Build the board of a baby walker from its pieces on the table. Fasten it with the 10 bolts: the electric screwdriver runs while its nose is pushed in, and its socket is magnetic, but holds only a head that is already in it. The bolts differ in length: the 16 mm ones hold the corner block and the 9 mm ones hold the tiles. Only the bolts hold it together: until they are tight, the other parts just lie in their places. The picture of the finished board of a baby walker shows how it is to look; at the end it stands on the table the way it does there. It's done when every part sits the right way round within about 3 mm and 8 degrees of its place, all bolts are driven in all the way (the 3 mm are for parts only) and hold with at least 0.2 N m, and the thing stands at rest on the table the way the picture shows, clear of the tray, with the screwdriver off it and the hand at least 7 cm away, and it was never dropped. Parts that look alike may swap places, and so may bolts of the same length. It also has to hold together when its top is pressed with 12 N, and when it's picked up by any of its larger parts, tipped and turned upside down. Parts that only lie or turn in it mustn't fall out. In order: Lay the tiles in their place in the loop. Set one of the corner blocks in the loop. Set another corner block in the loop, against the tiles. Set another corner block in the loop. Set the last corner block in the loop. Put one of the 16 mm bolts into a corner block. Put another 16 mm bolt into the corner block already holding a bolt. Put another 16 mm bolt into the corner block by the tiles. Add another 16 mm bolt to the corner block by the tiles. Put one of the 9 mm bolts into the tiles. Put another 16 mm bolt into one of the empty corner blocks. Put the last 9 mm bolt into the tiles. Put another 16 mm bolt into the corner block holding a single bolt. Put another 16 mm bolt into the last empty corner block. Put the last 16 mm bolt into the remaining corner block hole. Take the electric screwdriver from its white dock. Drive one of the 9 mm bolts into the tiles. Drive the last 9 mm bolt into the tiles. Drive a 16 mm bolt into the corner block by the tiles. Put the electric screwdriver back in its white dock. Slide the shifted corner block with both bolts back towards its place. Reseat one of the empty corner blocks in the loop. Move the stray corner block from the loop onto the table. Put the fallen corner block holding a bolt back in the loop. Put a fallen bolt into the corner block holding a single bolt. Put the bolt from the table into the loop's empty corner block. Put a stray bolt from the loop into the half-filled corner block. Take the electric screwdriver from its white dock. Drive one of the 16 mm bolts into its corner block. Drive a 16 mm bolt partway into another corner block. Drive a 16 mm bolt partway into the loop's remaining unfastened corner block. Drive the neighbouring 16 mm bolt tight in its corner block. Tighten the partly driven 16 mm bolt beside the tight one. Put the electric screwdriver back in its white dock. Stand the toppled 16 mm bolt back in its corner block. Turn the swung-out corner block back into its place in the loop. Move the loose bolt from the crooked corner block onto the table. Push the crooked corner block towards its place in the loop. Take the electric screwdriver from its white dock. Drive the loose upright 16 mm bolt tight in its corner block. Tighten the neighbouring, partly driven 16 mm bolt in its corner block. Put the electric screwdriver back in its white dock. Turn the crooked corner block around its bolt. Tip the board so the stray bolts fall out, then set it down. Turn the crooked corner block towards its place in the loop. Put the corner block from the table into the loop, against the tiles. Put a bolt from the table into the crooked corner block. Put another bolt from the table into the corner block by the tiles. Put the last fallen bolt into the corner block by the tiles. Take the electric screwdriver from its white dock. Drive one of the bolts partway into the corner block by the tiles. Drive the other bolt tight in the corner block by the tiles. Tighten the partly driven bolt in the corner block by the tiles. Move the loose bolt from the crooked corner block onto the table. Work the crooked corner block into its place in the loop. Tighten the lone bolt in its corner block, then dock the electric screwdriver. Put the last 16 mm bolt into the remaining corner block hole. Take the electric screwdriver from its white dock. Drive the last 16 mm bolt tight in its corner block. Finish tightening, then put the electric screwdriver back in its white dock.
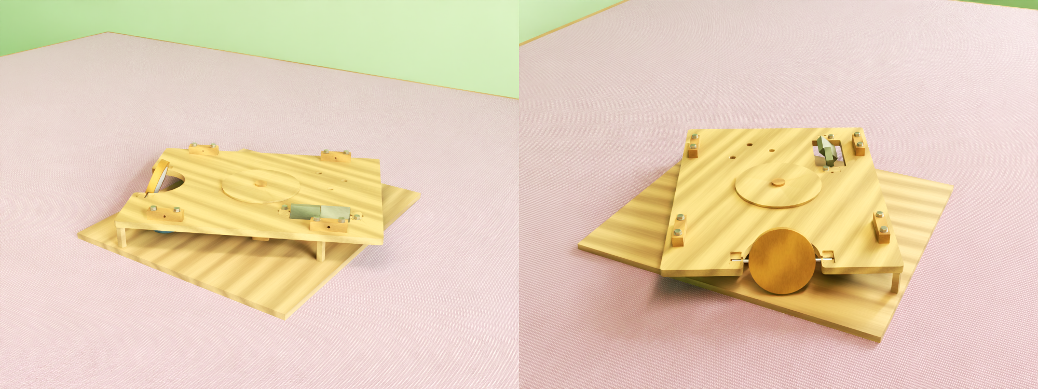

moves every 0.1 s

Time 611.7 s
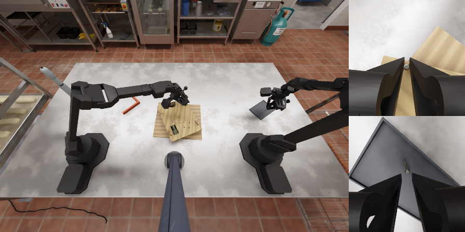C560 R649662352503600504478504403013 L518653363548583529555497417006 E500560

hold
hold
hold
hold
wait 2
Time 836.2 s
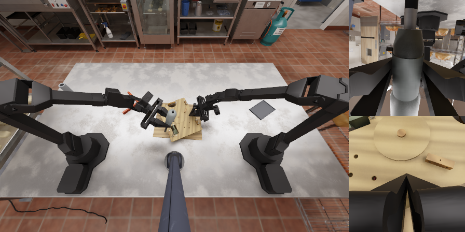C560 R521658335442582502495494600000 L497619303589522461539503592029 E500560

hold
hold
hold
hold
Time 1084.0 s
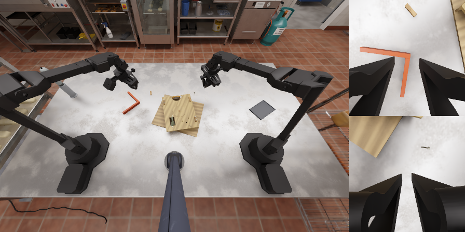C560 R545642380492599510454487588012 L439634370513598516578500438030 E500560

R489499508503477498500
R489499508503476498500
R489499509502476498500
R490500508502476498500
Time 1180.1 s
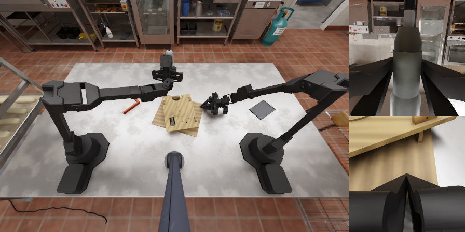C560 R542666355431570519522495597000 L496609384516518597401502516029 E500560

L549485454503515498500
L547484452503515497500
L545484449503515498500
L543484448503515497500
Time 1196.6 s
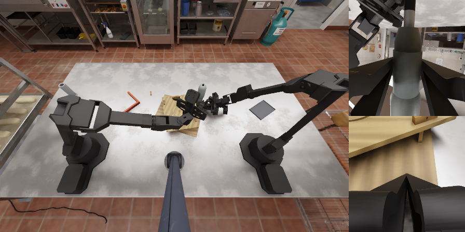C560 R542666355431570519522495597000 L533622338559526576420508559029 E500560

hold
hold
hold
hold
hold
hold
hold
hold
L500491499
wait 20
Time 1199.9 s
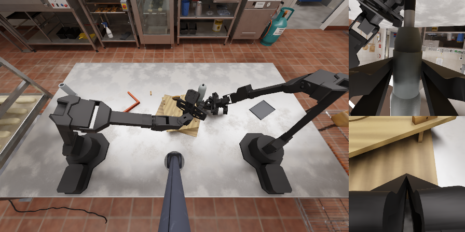C560 R542666355431570519522495597000 L533622338559526576420508559029 E500560

hold
hold
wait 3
L500485499
L500469500501500495500
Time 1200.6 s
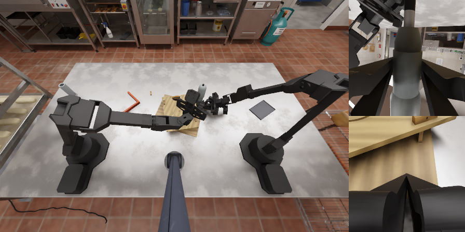C560 R542666355431570519522495597000 L533622338559526576420508559029 E500560

L500455500502500493500
L500451499
L499450498
L497454498
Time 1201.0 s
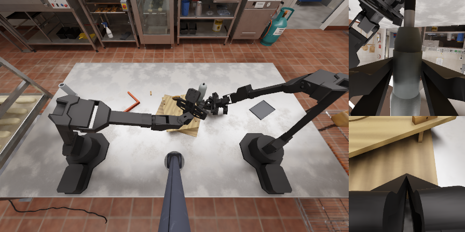C560 R542666355431570519522495597000 L533620338559526577420508559029 E500560

L497464498502500494500
L498477499502500496500
L500485499502500498500
L500487499
L501488499
hold
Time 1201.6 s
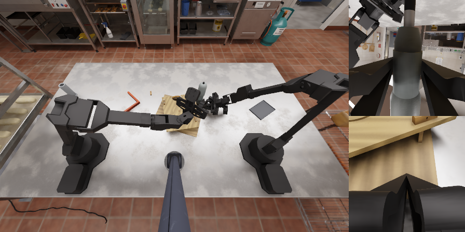C560 R542666355431570519522495597000 L533619338559526577420508559029 E500560

hold
hold
hold
hold
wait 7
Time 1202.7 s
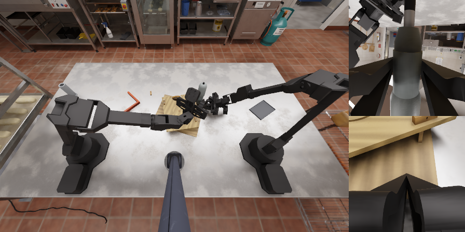C560 R542666355431570519522495597000 L533619338559526577420508559029 E500560

hold
hold
hold
hold
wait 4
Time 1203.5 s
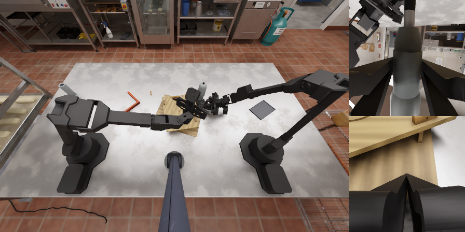C560 R542666355431570519522495597000 L533619338559526577420508559029 E500560

hold
hold
hold
hold
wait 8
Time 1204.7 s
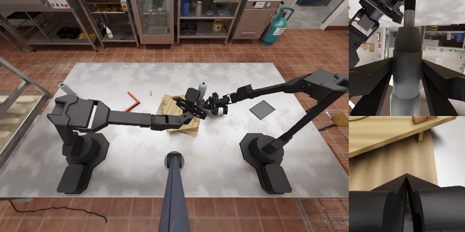C560 R542666355431570519522495597000 L533620338559526577420508559029 E500560

hold
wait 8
L501487498
L501489497
hold
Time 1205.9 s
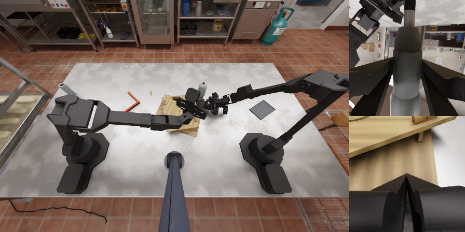C560 R542666355431570519522495597000 L533620338559525577420508559029 E500560

L500491497
L500491498
L500492499
hold
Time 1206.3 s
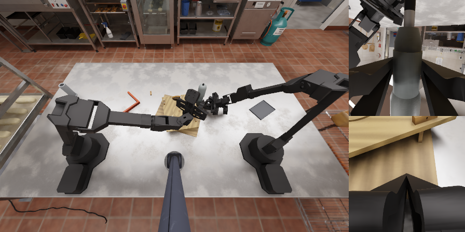C560 R542666355431570519522495597000 L533621337559525577420508559029 E500560

hold
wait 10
L500488500
L500488501
L500489502
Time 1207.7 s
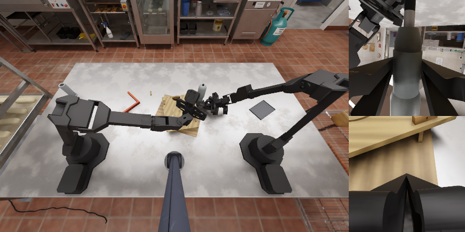C560 R542666355431570519522495597000 L533621337559525577420508559029 E500560

hold
L500490502
hold
L500491502
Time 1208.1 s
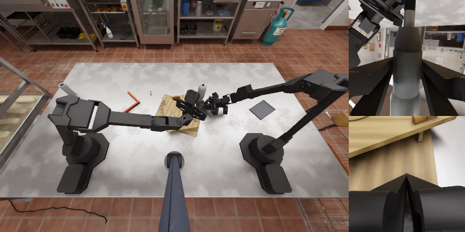C560 R542666355431570519522495597000 L533621337559525577420508559029 E500560

hold
L500491502
hold
hold
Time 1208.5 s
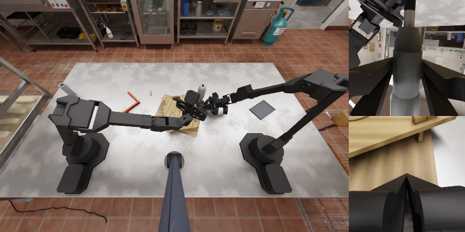C560 R542666355431570519522495597000 L533622337559525577420508559029 E500560

L500490502
L500490501
hold
hold
hold
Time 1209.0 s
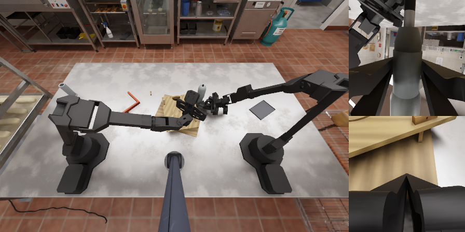C560 R542666355431570519522495597000 L533622337559525577420508559029 E500560

hold
hold
hold
hold
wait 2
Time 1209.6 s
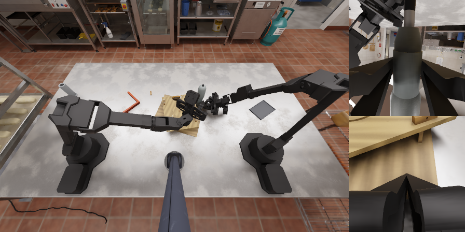C560 R542666355431570519522495597000 L533622337559525577420508559029 E500560

hold
hold
hold
hold
hold
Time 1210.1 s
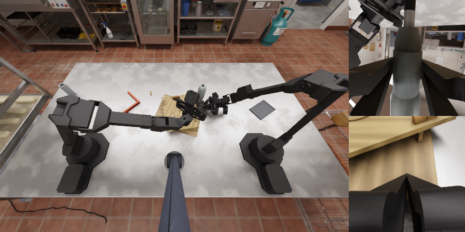C560 R542666355431570519522495597000 L533622337559525577420508559029 E500560

hold
hold
hold
hold
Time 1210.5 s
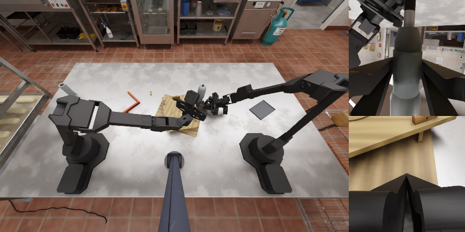C560 R542666355431570519522495597000 L533622337559525577420508559029 E500560

hold
hold
hold
hold
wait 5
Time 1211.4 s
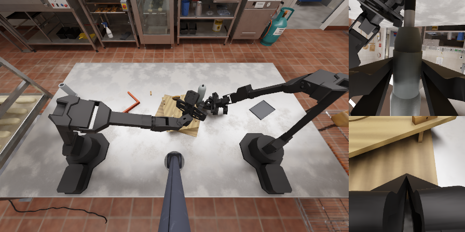C560 R542666355431570519522496597000 L533622337559525577420508559029 E500560

hold
hold
hold
hold
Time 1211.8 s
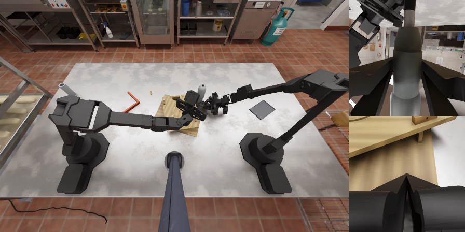C560 R542666355431570519522496597000 L533622337559525577420508559029 E500560

hold
hold
hold
hold
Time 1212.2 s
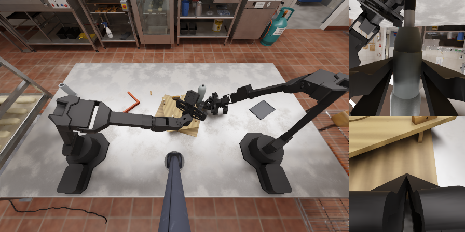C560 R542666355431570519522496597000 L533622337559525577420508559029 E500560

hold
hold
hold
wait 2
L500487501
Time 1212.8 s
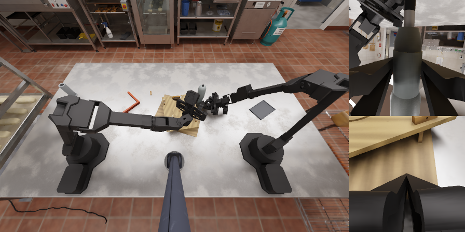C560 R542666355431570519522496597000 L533622337559525577420508559029 E500560

L500472500501500496500
L501458499502501493500
L500456499502507493500
L500457498502514492500
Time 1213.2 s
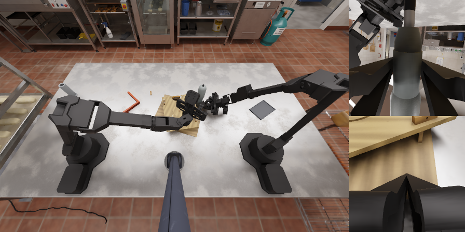C560 R542666355431570519522496597000 L533621337560525576421508560029 E500560

L498460499502519492500
L496465502502519494500
L496467502503517495500
L497467500503515495500
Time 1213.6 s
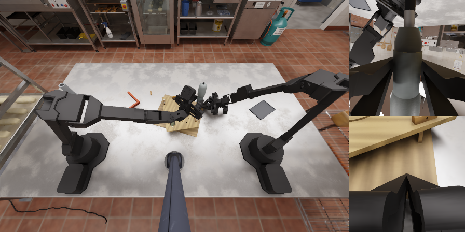C560 R542666355431570519522496597000 L533619337574524562434510575029 E500560

L497467498503511495500
L498470498503508495500
L498477499503505497500
L499485501502502497500
